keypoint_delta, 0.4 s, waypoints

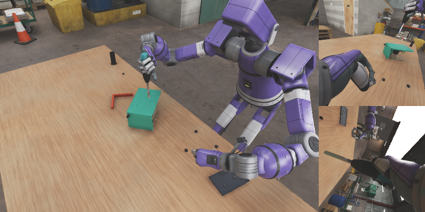R -96 477 780, -63 30 -71, 71 -13 -69, 0, tips 64 97 78, 21 39 87, 5 32 78, -11 24 60. L 171 711 538, -3 72 69, 100 5 -2, 0, tips 17 -39 106, 19 -52 108, 6 -44 68, -10 -41 61. Base. Camera 845, 0 65 76, 100 0 0

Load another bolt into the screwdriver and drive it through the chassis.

R494480481511491486511486488t500499501i501500492m500501492r500503493 L459497514465457535457455526t500498499i500502499m500500500r500500500 B500500500
